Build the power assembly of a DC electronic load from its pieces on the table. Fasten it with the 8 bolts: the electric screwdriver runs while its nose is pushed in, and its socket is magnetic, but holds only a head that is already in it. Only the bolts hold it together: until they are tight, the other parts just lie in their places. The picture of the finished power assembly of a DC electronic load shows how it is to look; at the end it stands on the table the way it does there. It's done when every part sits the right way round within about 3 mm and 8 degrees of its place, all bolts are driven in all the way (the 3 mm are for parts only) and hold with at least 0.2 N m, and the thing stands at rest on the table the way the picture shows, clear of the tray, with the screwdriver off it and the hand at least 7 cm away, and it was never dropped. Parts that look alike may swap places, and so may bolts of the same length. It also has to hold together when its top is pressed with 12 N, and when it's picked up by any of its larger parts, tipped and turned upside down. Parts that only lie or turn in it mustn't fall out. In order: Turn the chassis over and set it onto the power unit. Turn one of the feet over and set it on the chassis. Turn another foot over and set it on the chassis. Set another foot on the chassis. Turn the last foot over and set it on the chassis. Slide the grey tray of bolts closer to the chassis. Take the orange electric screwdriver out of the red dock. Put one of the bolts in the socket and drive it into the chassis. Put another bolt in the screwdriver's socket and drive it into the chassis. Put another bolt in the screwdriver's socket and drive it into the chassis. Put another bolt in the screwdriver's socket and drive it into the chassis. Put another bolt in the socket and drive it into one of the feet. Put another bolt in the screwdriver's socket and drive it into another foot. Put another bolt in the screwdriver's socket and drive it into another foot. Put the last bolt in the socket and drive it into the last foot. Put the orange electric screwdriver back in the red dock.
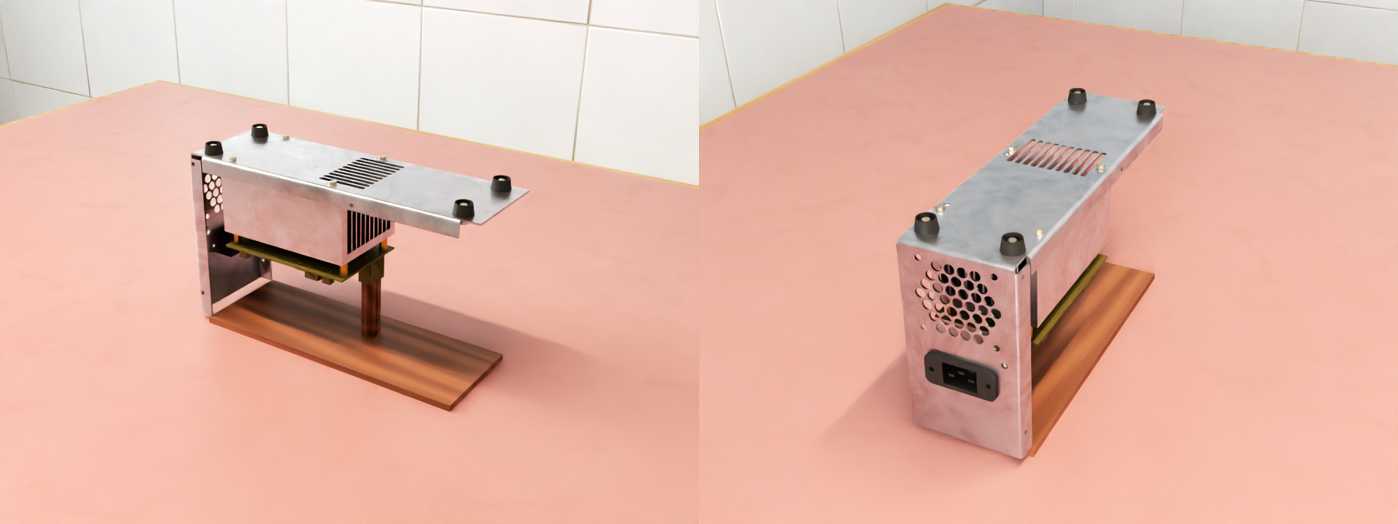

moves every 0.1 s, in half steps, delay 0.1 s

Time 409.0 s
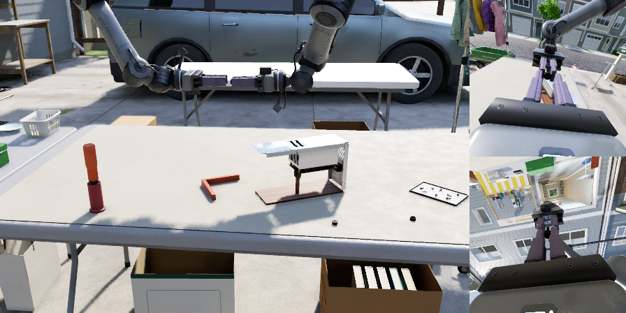C520 R496577619401504513487500401014e560515554 L489575620599501487487500401024e385506635

R580538486495500455500 L474488504
R589542484495500449500 L483486502
R593544483493500447500 L492488500
R597544486492500444500 L498492499
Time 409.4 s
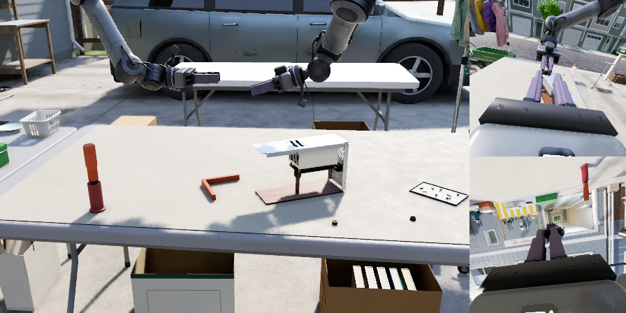C520 R513585617408536512487500401014e572512547 L484573620599501487487500401024e381503635

R598544488492500444500
R599544486492500444500
R599544484492500444500e530466497
R599542484494500445500
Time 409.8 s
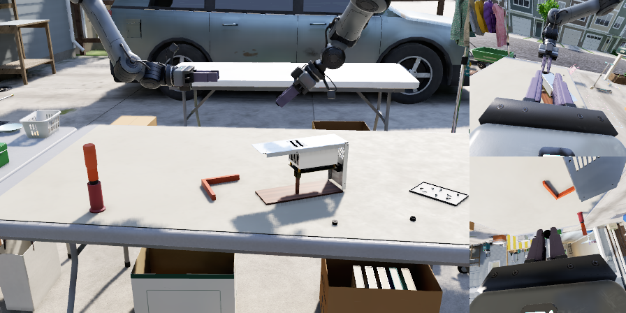C520 R535594613431572509487499401014e581505543 L483572620599501487487500401024e380502635

R601542485494498445500
R601540485492500444500
R599538486494500445500
R588540488494500451500
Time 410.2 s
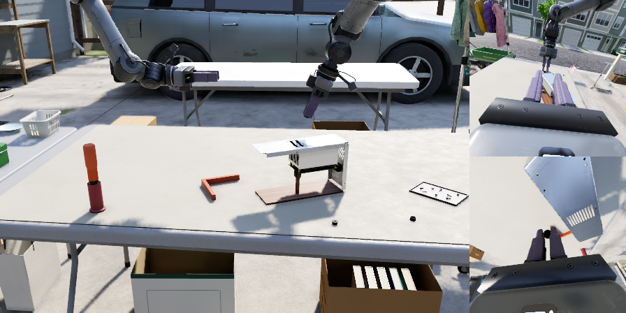C520 R557604610467594504487500401014e585500544 L483572620599500487487500401024e380502635

R571542489495500462500
R547538494496500474500
R526532494498500483500
R509524498
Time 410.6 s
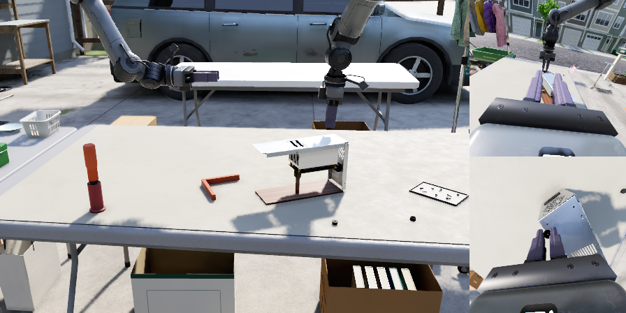C520 R574613608497600500487500401014e581501547 L483572620599500487487500401024e380502635

R500516500
R500508500
hold
hold
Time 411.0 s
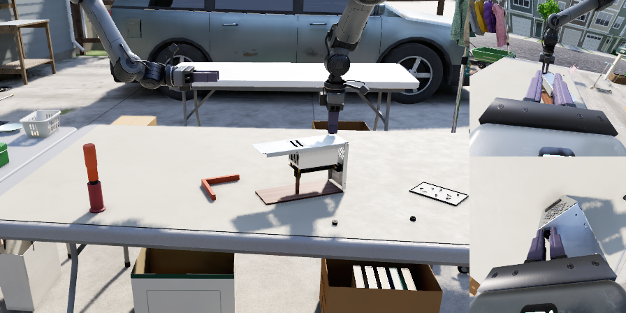C520 R575616607499600500487500401014e580502548 L483572620599500487487500401024e380502635

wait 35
R500502500
R498504501
R496506501
R498506499
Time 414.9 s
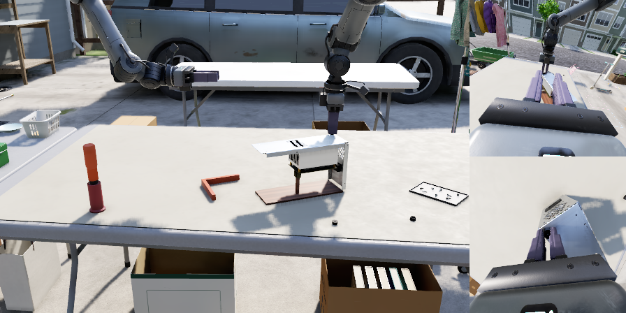C520 R574617608499600501487500401014e579502548 L483572620599500487487500401024e380502635

R500506500
R500506500
R500504500
hold
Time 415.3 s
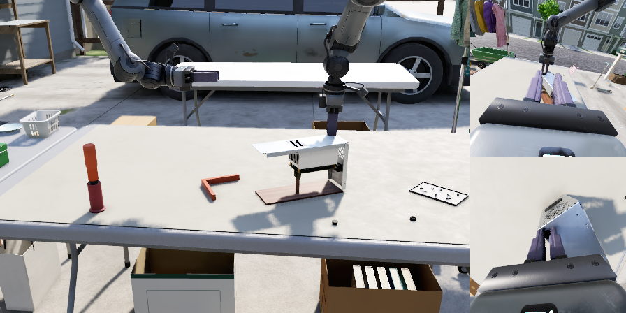C520 R574617608499600501487500401014e579503548 L483572620599500487487500401024e380502635

hold
hold
hold
hold
hold
hold
hold
hold
hold
hold
hold
hold
hold
hold
R500502500
R500500500
hold
R501500498
R501502498
R500506500
hold
R500508500
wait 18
R501510498
hold
hold
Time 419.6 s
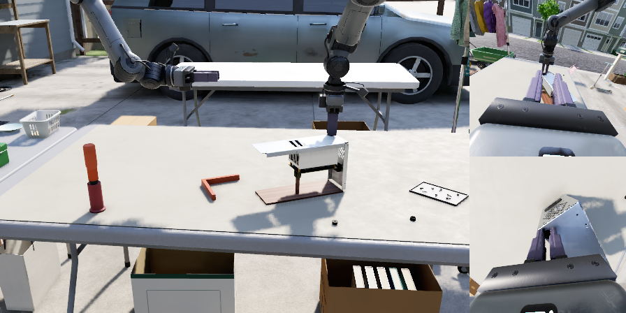C520 R574617608499600500487500401014e579503548 L483572620599500487487500401024e380502635

hold
hold
hold
hold
hold
hold
hold
hold
hold
hold
hold
hold
hold
hold
hold
hold
hold
hold
R501512498
hold
R501514498
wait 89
R501510498
R501508498
R501504498
R500502500
hold
hold
hold
hold
hold
hold
hold
hold
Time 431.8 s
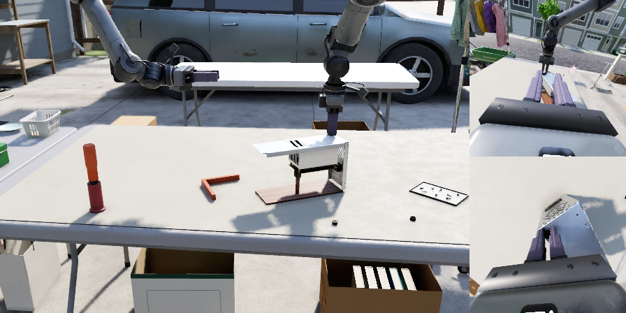C520 R574617608499600500487500401014e579503548 L483572620599500487487500401024e380502635

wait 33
R500502500498500499514
R500502500498500499510
hold
hold
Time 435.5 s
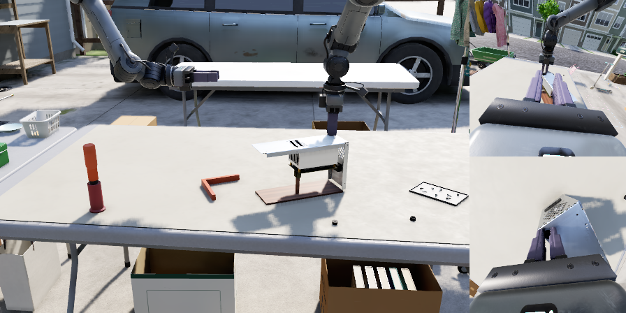C520 R574617608499600500487499401014e578503549 L483572620599500487487500401024e380502635

hold
hold
R500498500
R500492500
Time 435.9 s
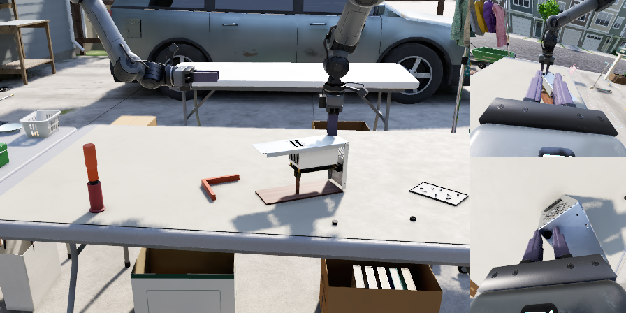C520 R574618608499600500487499401024e578503549 L483572620599500487487500401024e380502635

R502484499
R508476494500502500500
R515468483500506500500
R526462472500510500500
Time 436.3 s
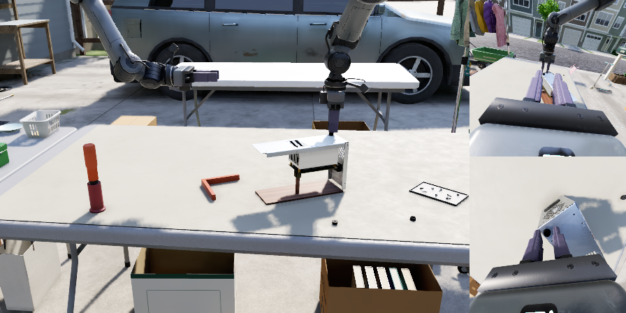C520 R575613607499600500486500401024e581501547 L483572620599500487487500401024e380502635

R541462461500514500500
R555462448500520500500e548470442
R563462442500522500500
R566464436500522500500
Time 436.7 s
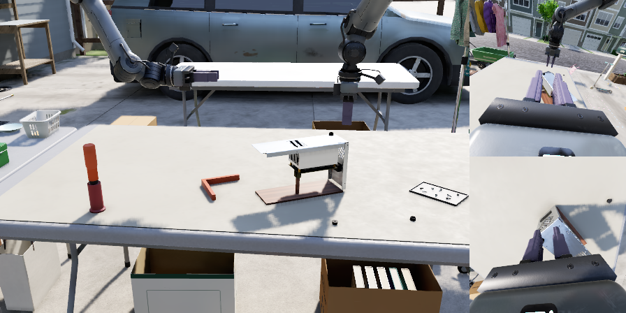C520 R585605597500600500473500404024e591496537 L483572620599501487487500401024e380502635

R566466435500524500500
R569464433500524500500
R568464437499524502500
R570466437499524502500
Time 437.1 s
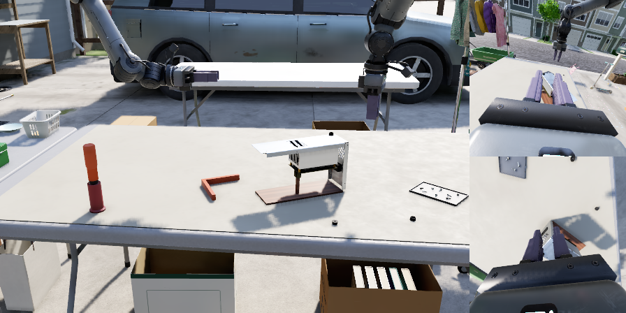C520 R602596581500600500454500411024e601488517 L483572620599500487487500401024e380502635

R567468439500522500500
R558472445498520499500
R544480456500516500500
R531486469500510500500e507482475
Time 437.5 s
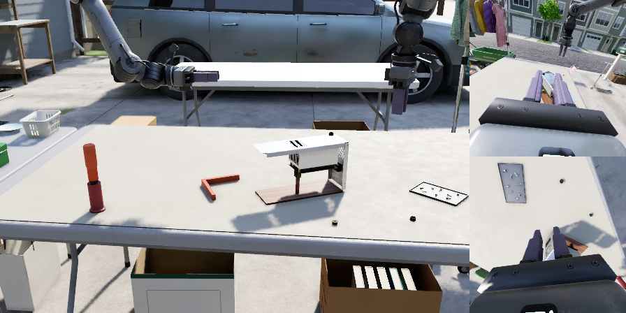C520 R614590570500600500442500418024e603484508 L483572620599500487487500401024e380502635

R518492480498506499500
R508496494
hold
hold
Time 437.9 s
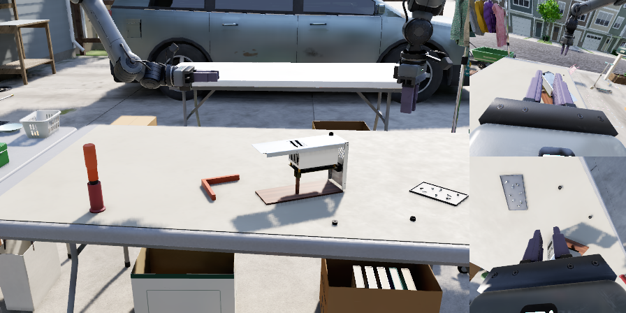C520 R618588566500600500439500421024e604482504 L483572620599500487487500401024e380502635

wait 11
R500502500
R500506500 L500506500
R500514500e501514498 L500514500e501514502
R500524500 L500524500
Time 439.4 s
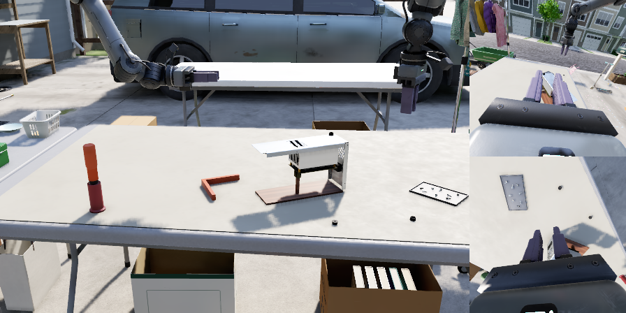C520 R618589566500600500439500421024e604482504 L483572620599501487487500401024e381503635

R500532500e501534498 L500532500e499532502
R501538502e501542496 L500538500e497542503
R498548499e503550497 L501548498e495550505
R498552499e503554497 L500552500e495554505
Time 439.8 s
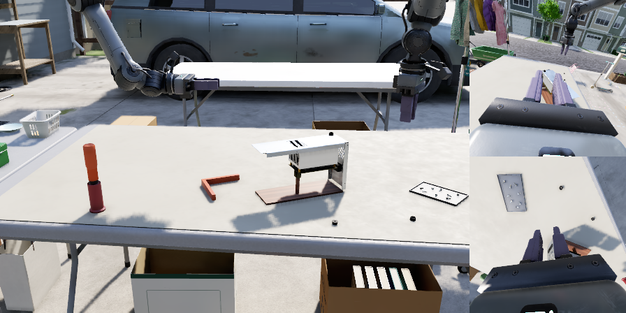C520 R618596566500600500439500421024e604489504 L483580620599500487487500401024e381510635

R500560500e505560497 L500558500e495562505
R500566500e505566497 L500564500e494568507
R500568500e507570496 L500568500e493574511
R502570501e512574495 L500572500e490580516
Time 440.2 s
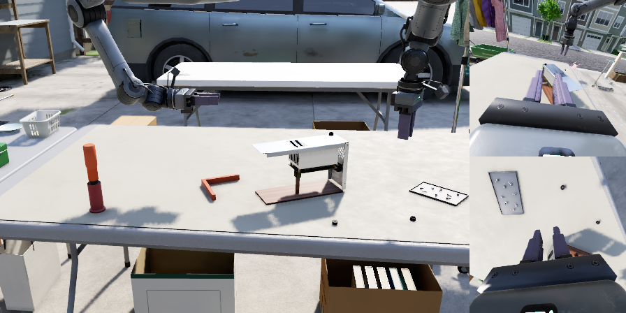C520 R618609566500600500439500421024e603502505 L483593620599501487487500401024e382522633

R502572501e516576494 L500572500e485584519
R500574500e520578493 L500574500e479588524
R498572499500500500500e525578492 L500574500e476592529
R500570500e529578491 L500570500e472592536
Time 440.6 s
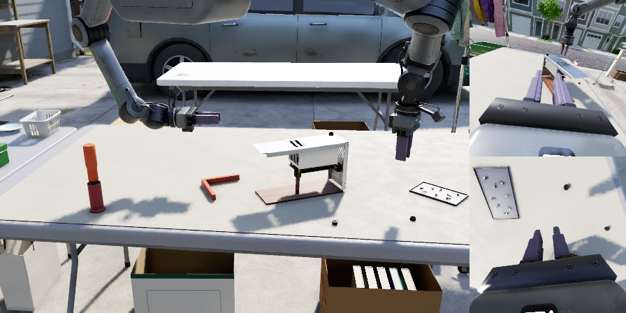C520 R618625566500600500439500421024e601518505 L483609620599501487487500401024e384536631

R501568502e534578490 L501568498e469592541
R499564502e538578489 L500566500e463592546
R499558502e540572488 L502560501e460590552
R502552501e545568487 L502554501e457586555
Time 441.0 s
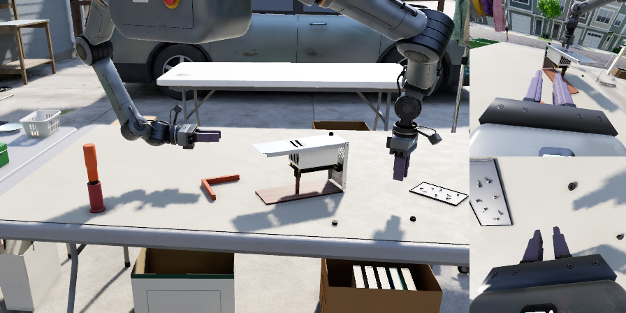C520 R618640566500600501439501421024e599532506 L483624620599501486486500401024e386550628

R501544502e547562485 L500546500e456580557
R499538502e547554485 L500538500e456574559
R500530500e547546485 L500530500e456566559
R502520501e545536487 L500522500e457556555
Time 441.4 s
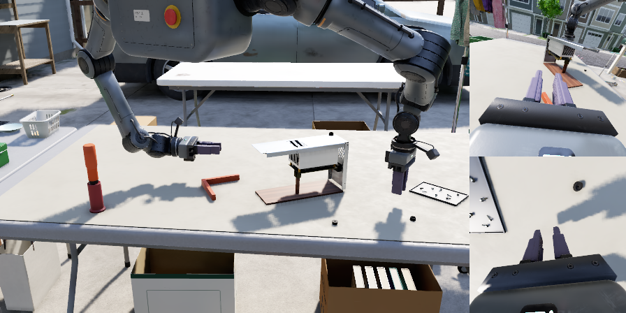C520 R618651566500600501439501421024e599542506 L483634620599501487487500401024e386560628

R502512501e542526488 L500512500e460544552
Re537516491 Le466532545
R499500502e531510493 Le470524538
Re524506496 Le478518529
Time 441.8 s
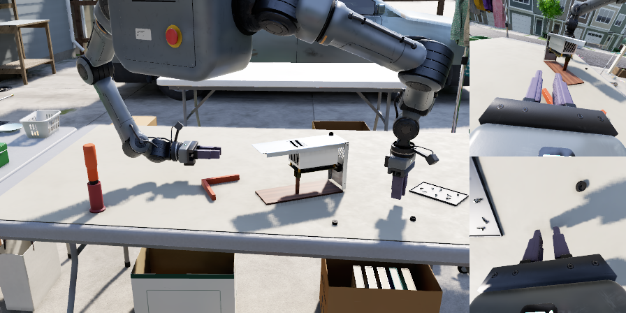C520 R618654566500600501439501421024e601546505 L483637620599501487487500401024e383565632

Re517504496 Le484514521
hold
hold
hold
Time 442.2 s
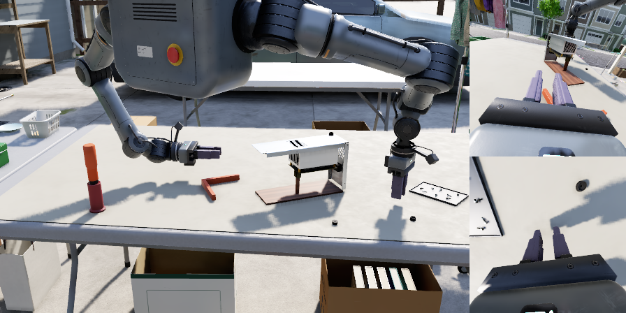C520 R618653566500600500439500421024e604547504 L483637620599501487487500401024e381567635

hold
hold
hold
hold
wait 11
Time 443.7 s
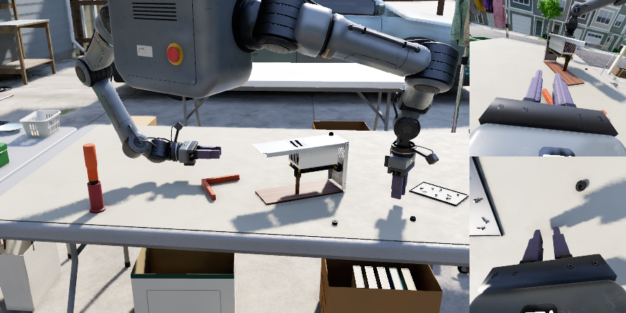C520 R618654566500600500439500421024e604547504 L483637620599500487487500401024e381567635

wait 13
R501500498500500500504
R508498494500504500500
R519498484500508500500
R535496468500512500500
R551492453500518500500
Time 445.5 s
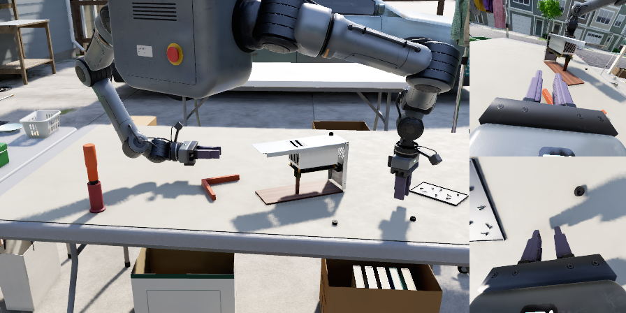C520 R621653564500600500436500423028e604547503 L483637620599501487487500401024e381567635

R562490444500522500500
R570490437500526500500
R577490435500530500500
R577488435500530500500
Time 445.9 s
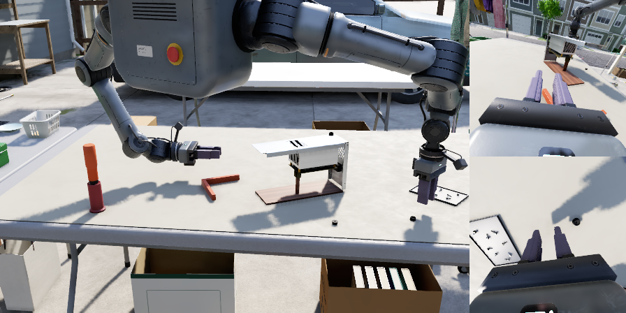C520 R635651551500600500423500436028e604545496 L483637620599500487487500401024e381567635

R577488435500528500500
R579490434500528500500
R571498440500524500500
R556508452500520500500
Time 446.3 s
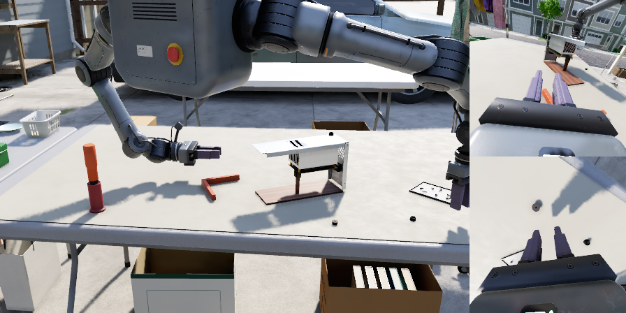C520 R653649536499600500411500455028e604543493 L483637620599500487487500401024e381567635

R535522468498514499500
R519532482498508499500 L499500502
R508530492
R503522497
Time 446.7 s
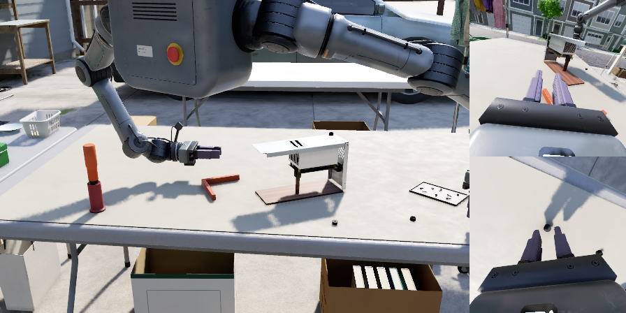C520 R660654530499600500407499463028e604547499 L483637620599501487487500401024e381567635

R502512499
hold
hold
hold
hold
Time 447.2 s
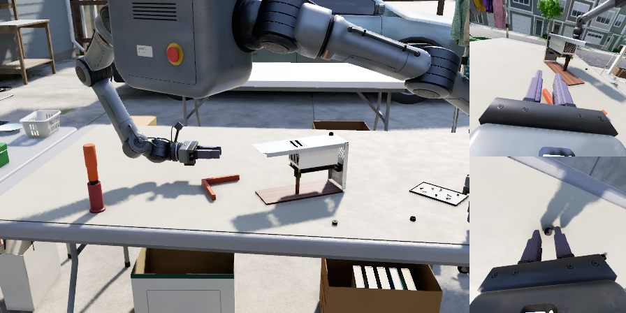C520 R660656529499600500407499463028e603549501 L483637620599500487487500401024e381567635

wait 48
R500502500
R498506499e503498495
R498510501
R498512499
R498510499
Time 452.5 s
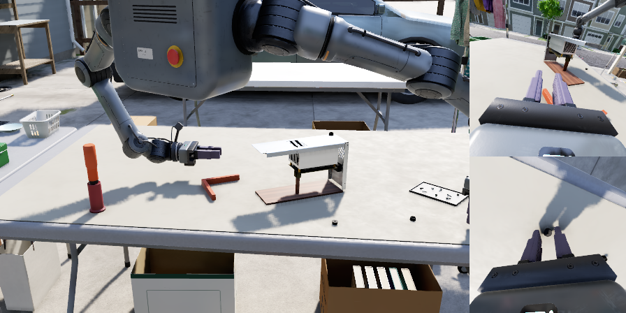C520 R660658530500600500407499463028e604549501 L483637620599500487487500401024e380568635

R498508499
R500504500
hold
hold
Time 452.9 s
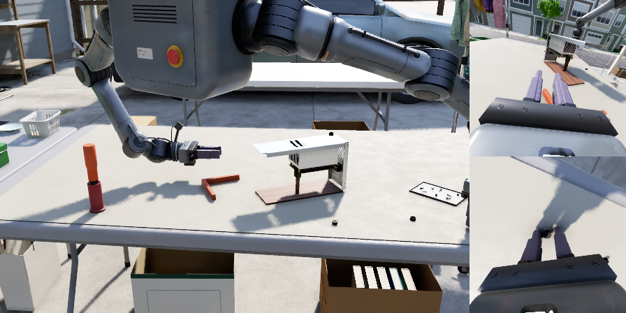C520 R659659529499600500407499463028e603550501 L483637620599500487487500401024e380567635

R500500500500500500472
hold
hold
hold
hold
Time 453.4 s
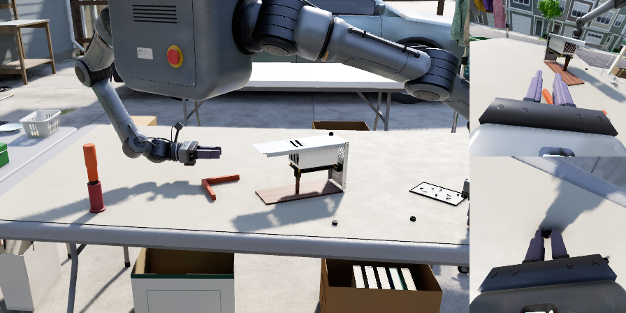C520 R660659529499600500407499463016e603550502 L483637620599500487487500401024e380567635

hold
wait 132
R500496500
R501488498
R498478501501498498500
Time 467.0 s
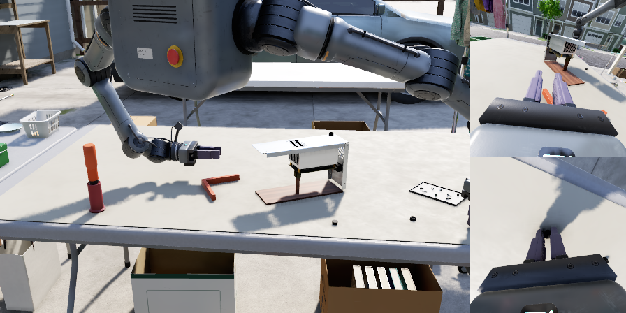C520 R659659529499600500407499463015e603550501 L483637620599500487487500401024e380567635

R490468508500496500500
R476462521500494500500
R460460535500490500500
R444462548499486502500
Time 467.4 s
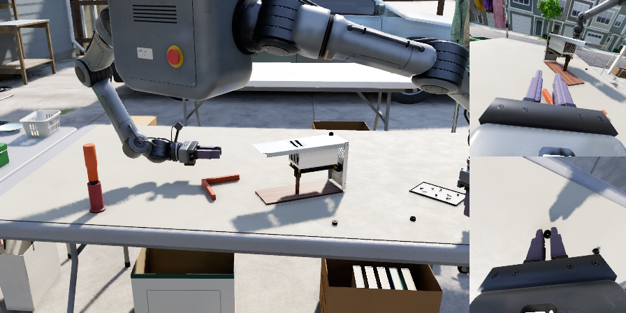C520 R656651533501600500409500459015e604545495 L483637620599500487487500401024e380567635

R434464557499482502500
R428466564500480500500
R425466565502480501500 L500500500
R423468567501480502500
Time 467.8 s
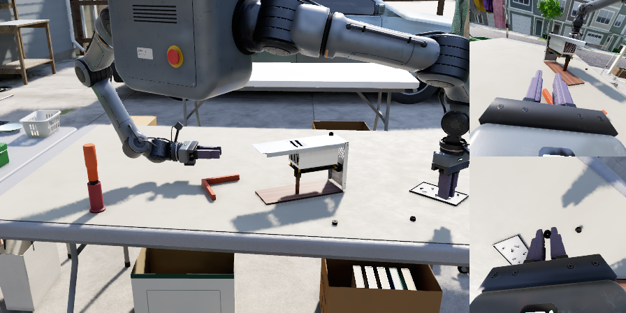C520 R641643546500600500415500447015e605541491 L483637620599500487487500401024e380567635

R424468569499480502500e506490524
R431468567500480500500
R440472557500482500500
R452480541499486502500
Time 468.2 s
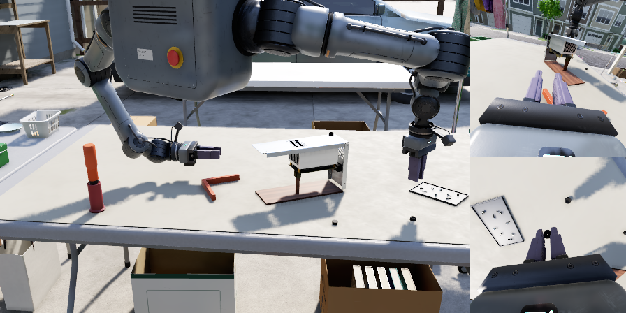C520 R625636560500600500424501435015e606539494 L483637620599500487487500401024e380568635

R468486529499492502500
R481492518500496500500
R492496506500498500500
hold
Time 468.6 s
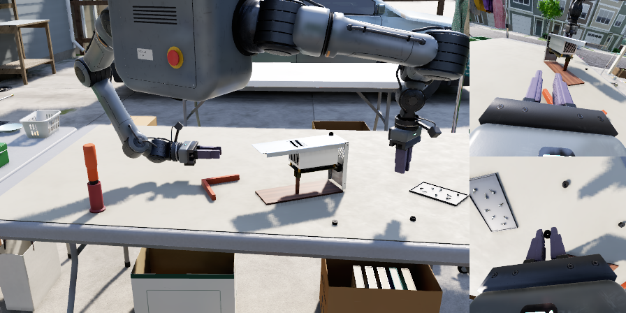C520 R618633566500600500428500431015e606539498 L483637620599500487487500401024e380568635

hold
hold
hold
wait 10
B500500495
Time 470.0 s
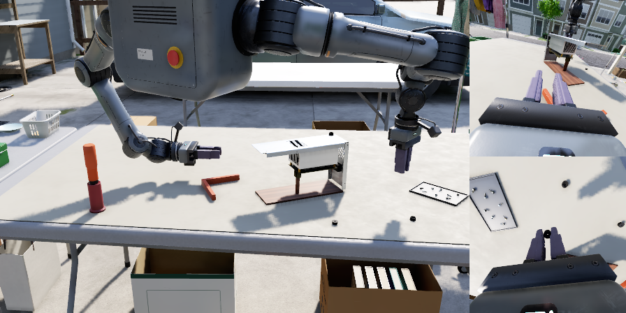C520 R618633566500600500428500430015e606539498 L483637620599500487487500401024e380568635

B500500482
B499500465
B499500450
B499501442
